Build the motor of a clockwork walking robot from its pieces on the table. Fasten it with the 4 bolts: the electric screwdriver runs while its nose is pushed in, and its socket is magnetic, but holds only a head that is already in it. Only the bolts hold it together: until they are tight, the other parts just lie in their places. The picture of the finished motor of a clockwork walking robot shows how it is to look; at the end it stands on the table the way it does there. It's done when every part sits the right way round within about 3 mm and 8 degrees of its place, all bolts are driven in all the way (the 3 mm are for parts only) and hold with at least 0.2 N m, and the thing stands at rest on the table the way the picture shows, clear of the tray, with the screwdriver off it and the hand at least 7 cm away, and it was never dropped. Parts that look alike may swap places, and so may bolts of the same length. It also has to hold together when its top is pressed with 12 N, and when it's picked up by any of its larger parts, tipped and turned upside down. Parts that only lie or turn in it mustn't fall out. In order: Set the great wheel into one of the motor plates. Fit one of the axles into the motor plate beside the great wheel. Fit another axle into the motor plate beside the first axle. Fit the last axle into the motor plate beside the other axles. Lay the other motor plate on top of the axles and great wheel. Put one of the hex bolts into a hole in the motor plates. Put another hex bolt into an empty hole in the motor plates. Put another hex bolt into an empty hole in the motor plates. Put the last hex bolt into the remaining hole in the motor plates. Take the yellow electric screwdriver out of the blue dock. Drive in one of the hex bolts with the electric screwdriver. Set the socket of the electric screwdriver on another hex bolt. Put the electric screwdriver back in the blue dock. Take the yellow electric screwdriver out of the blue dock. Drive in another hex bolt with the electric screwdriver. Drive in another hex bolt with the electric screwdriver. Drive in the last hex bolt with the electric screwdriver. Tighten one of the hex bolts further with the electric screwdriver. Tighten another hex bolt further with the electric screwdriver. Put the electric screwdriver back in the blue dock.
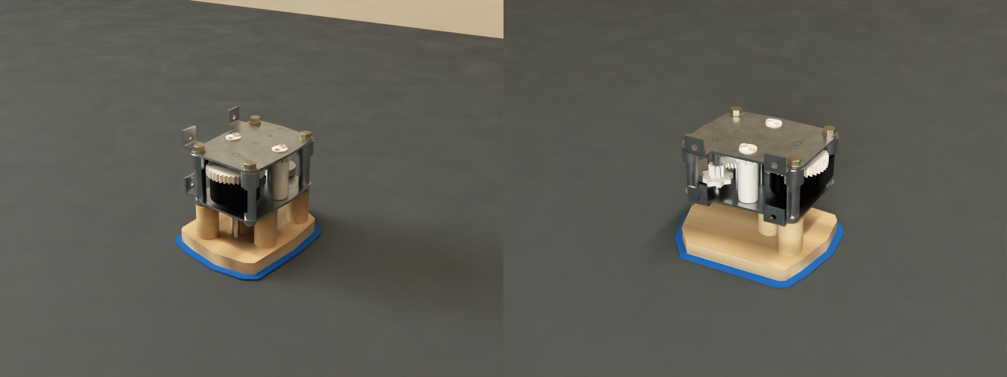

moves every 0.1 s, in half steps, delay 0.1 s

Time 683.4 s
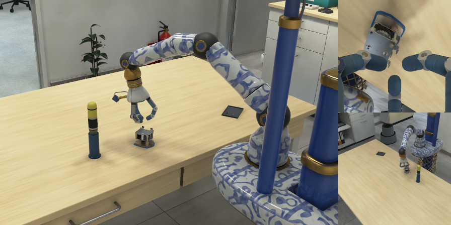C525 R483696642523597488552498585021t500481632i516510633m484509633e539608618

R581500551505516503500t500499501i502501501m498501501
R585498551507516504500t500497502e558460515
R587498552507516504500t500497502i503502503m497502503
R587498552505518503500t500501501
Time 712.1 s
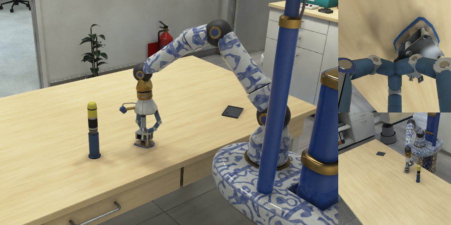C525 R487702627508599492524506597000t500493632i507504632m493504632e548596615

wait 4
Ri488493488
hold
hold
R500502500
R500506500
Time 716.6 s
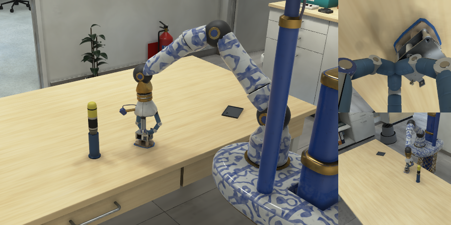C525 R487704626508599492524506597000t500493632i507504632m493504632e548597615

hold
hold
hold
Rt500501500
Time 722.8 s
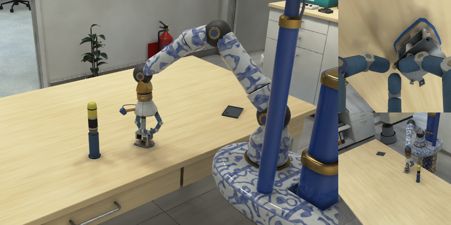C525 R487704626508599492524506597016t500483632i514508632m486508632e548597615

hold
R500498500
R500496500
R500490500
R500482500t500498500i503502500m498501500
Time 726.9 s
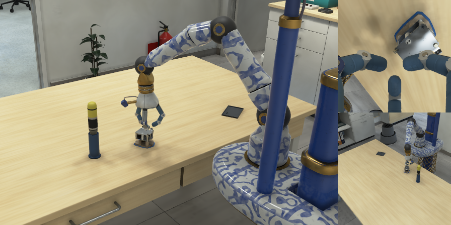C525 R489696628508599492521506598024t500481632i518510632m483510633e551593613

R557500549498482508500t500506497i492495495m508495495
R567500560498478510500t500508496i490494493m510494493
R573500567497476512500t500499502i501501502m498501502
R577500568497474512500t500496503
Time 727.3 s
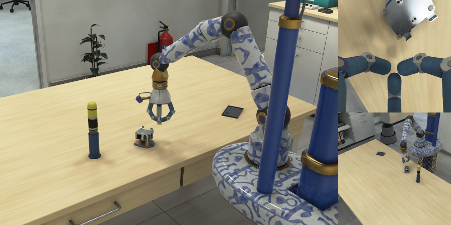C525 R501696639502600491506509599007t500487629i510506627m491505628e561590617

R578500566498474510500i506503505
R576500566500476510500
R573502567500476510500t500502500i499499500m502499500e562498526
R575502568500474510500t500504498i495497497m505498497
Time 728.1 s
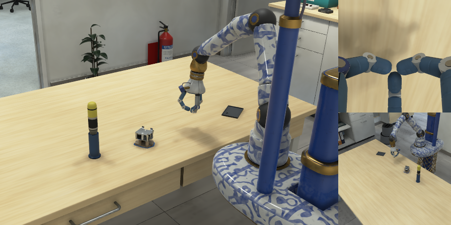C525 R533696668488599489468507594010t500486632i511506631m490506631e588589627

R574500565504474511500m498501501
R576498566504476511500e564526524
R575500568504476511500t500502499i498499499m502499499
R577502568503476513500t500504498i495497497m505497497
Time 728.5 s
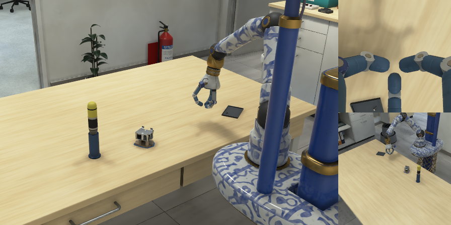C525 R549696682481598488450501587015t500484633i513508633m487507633e600593632

R576502566505476513500t500506497i493496495m508496495
R573502567506476511500t500500501i500500501m499500501
R573502567506476511500m497502502
R573504567506476511500
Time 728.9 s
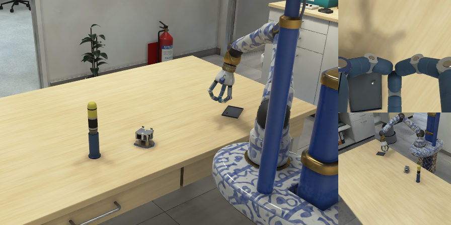C525 R565697697474596487435493576006t500488632i509505631m491505631e613601638

R568512562508478510500
R556530551506482510500
R541546536505488507500
R520556519
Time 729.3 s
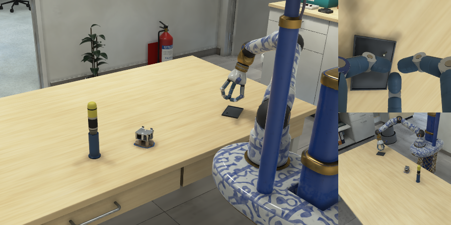C525 R579701709468594486426485565011t500486633i511506633m488507632e620613644

R505554505
R498540500
R500524500
Re506508501
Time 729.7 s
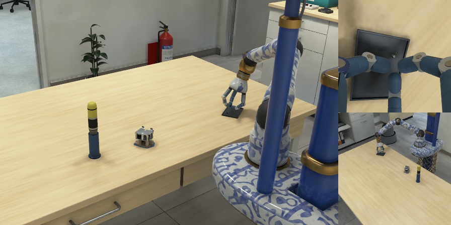C525 R580711710468594486425484564011t500486633i512507633m488507632e622619647

R500502500
hold
hold
hold
hold
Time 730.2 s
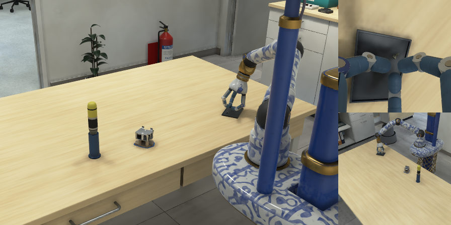C525 R580712710468594487425483564011t500486633i512507633m488507632e623621647

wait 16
R498502498
R495510497500498500500
R491516494
R489522494
R493520496
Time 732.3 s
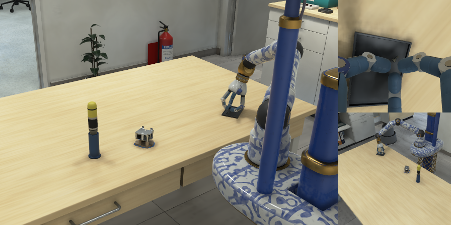C525 R579714710468594487424484563011t500486633i512507633m488507632e622621648

R498514500
R500508500
hold
hold
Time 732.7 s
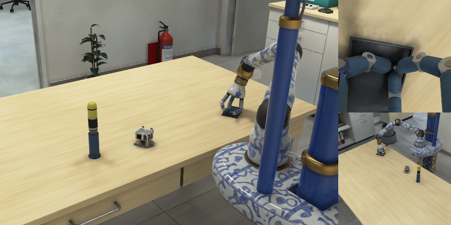C525 R578717709468594487424484563011t500486633i512507633m488507632e622623649

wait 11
Rt500501500i499500500
R500502500t500505500i495498500m504498500
hold
R500502500t500505500i496497500m504498500
R500502500t500505500i496497499m504497500
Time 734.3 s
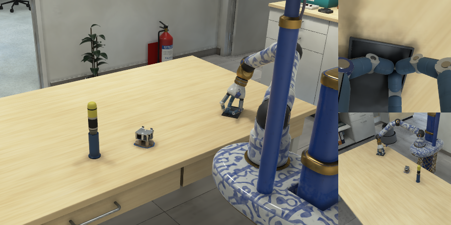C525 R578717709468594487424484563003t500491632i508505633m491505632e622623649

Rt500502500i500499499m504497500
Rt500501499i498498498m501499499
Rt500501498i497498498m502498497
hold
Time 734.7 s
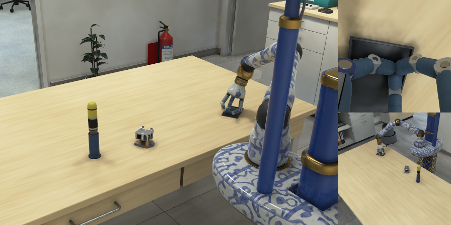C525 R578717709468594487424483563001t500492633i507504632m493505633e622623649

Ri497499499m502499498
hold
hold
hold
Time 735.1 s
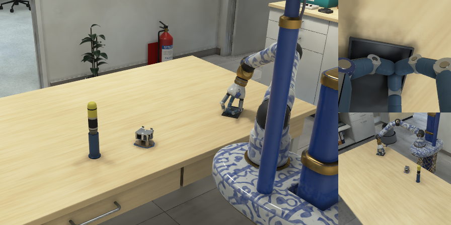C525 R578717709468594487424483563001t500492632i507504632m492505632e622623649

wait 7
R500498500
R500494500i498500500
R500488500
R500486500
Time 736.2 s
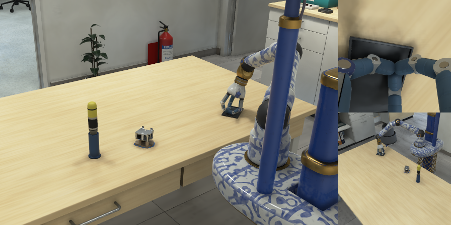C525 R578716709468594487424483563001t500492632i507504633m492505632e622622649

R500488500i498499499
R500492500
hold
hold
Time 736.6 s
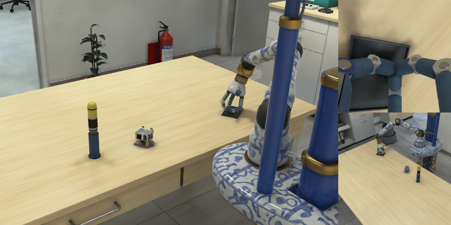C525 R578714709468594487424483563000t500492632i506504633m493505632e622621648

Rm503498498
hold
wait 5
Ri498498499
hold
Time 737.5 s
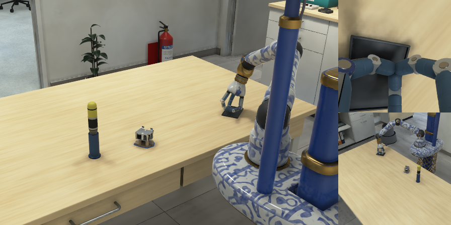C525 R578714709468594487424483563000t500492632i506504633m493504632e622621648

hold
R500498500t500502499i497498498m503498498
R500488500t500505497i493496495m507496495
R498472500t500509494i489494490m511494491
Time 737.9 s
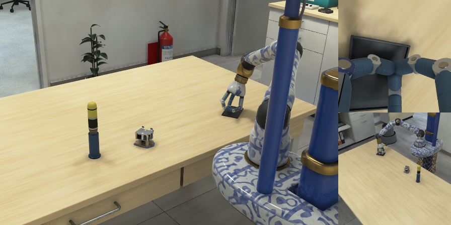C525 R578714709468594487424484563000t500492632i506504633m493504632e622621648

R498448498i488493490
R497430495
R481422484500498498500
R457430470503496497500
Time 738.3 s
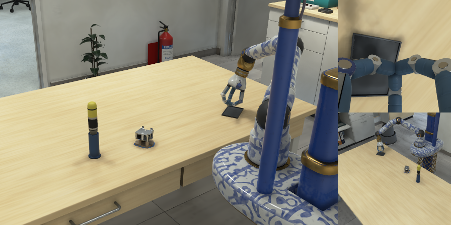C525 R578704709468594487425483564000t500493632i506504633m493505632e621615645

R437458453504496493500m511493491e477446472
R425484440504494491500
R416496436506494491500
R414500436506494491500
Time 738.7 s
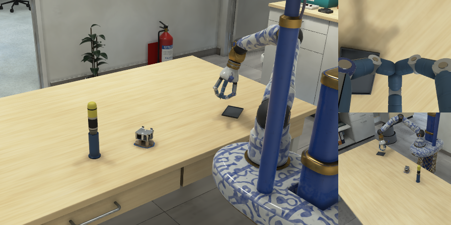C525 R566694700473596489422485561000t500493632i506504633m493505632e616604639

R414500436506494493500
R414500436504494493500
R416498436504494491500
R416498436506494491500
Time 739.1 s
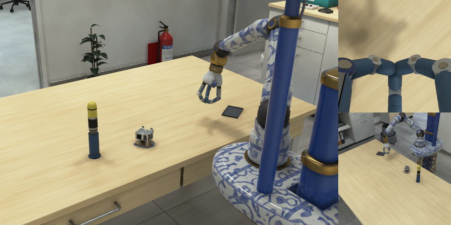C525 R547695686480598492418488556000t500493632i506504633m493505632e605595635

R414498434506494491500i488493489e444484484
R414500434504494491500
R415500438504494493500
R413500438506492493500
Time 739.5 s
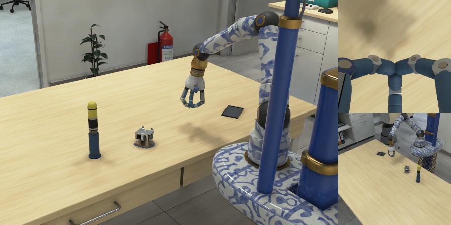C525 R529695672488599496415492553000t500493632i506504633m493505632e592591631

R416500436506492491500
R412498434504494491500
R414498434504494491500
R416498434506494491500
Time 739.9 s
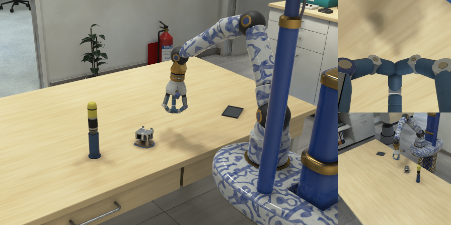C525 R510695658495600499412496548000t500493632i506504633m493505632e577591628

R416500434506494491500e431518487
R414500436504494491500
R414500436504494491500
R418500437506494493500
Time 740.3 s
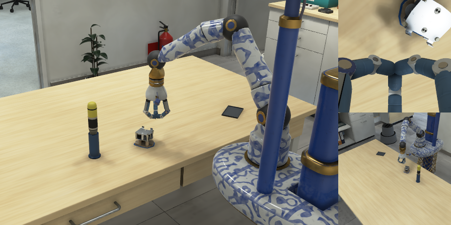C525 R492695644502600503410501544000t500493632i506504633m493505632e561595625

R428508445504494493500
R444518457503496495500
R467524474
R490524492
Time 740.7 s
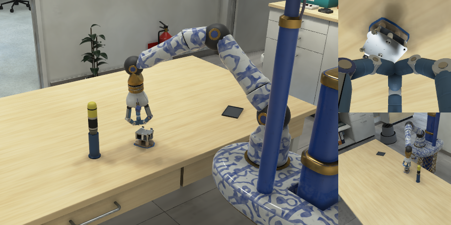C525 R477697633508600506409505540000t500493632i506504633m493505632e546602620

R500514502
R502506500
hold
hold
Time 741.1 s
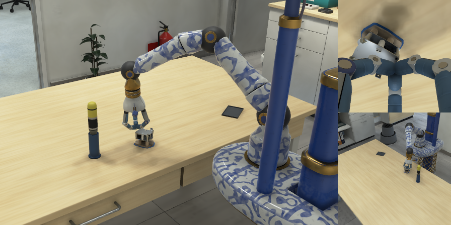C525 R475700632508600506409505540000t500493632i506504633m493505632e544604620

hold
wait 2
R500500500500500498500
hold
hold
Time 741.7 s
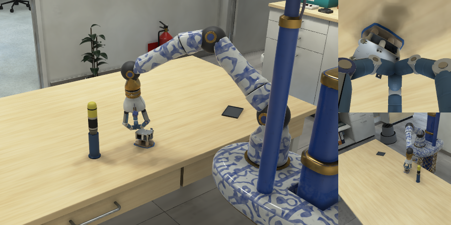C525 R475700632508599506409505540000t500493632i506504633m493505632e544604620

R500498500
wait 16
R500502500
R500506500498500502500i488493488
R500510500497500503500
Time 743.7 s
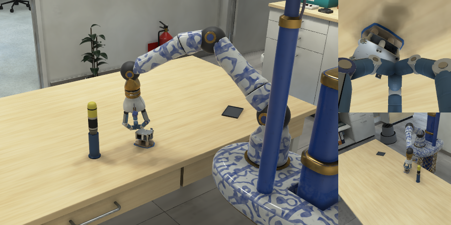C525 R475700632508599506409505540000t500493632i506504633m493505632e544604620

R502510500
R502508500
hold
hold
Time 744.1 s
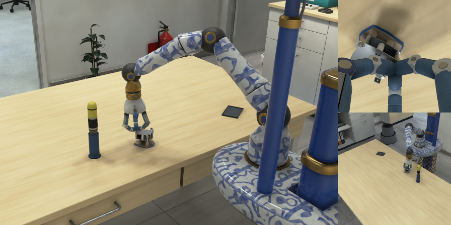C525 R475702632507600505409504540000t500493632i506504633m493505632e544605621

R500500500
hold
hold
hold
hold
hold
Rm510493491
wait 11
Ri487493488
hold
R500500500
R500504500
R500506500
hold
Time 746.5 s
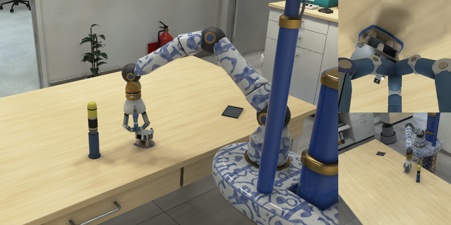C525 R475703632507600505409504540000t500493632i506504633m493505632e544605621

hold
hold
hold
hold
hold
hold
hold
hold
Rm510493492
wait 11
R500502500t500506496i490494490m507494494
R500504500t500504497i492495492m505495496
R502504502t500503498i493496493m504496497
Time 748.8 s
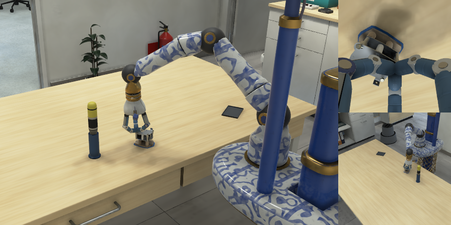C525 R475704632507600505409504540000t500493632i506504633m493504632e544605621

Rt500502499i494497495m503498498
R502502500i495497495
R500502500i495497496m502499499
Rt500501499i496498496
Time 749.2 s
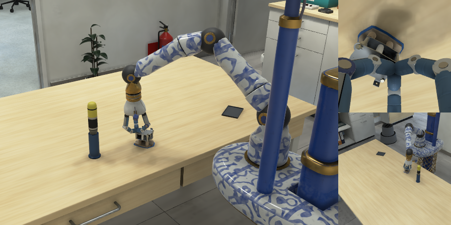C525 R476704632507600505408504540000t500492632i506504633m492504632e544605621

Rt500501500
Rm501500500
Ri497498497
hold
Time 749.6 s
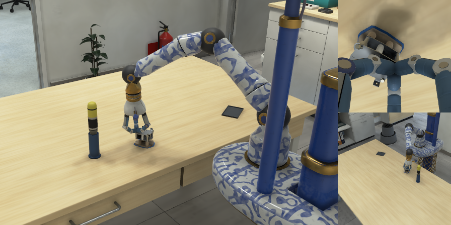C525 R476704632507600505409504540000t500492632i506504632m492504632e544605621

hold
hold
hold
hold
